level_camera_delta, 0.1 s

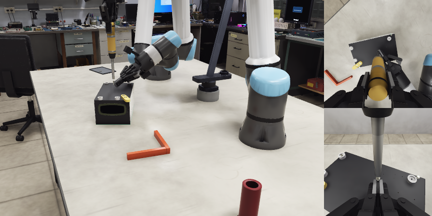R -166 346 1173, -76 54 -35, -42 0 91, 2. L -188 132 1162, 0 100 0, 20 0 98, 30. Camera 471, 0 36 93, 100 -1 0

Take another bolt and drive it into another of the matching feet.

R500500500500500500498 L500504500500500500471
